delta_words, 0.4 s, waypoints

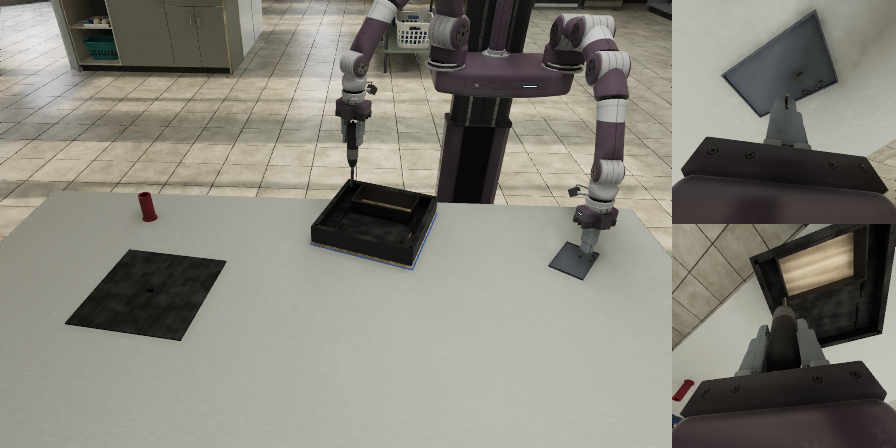R 52 614 1348, 0 100 0, 87 0 -49, 35. L 701 814 1078, 1 99 -10, 99 0 16, 2. Base. Camera 877, 0 56 83, 100 0 0

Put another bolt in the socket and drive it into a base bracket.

R right 8 up 2 near 4 tipaway 0 close 10 L left 5 up 3 away 7 ccw 3 tipleft 2 close 2 B500500500
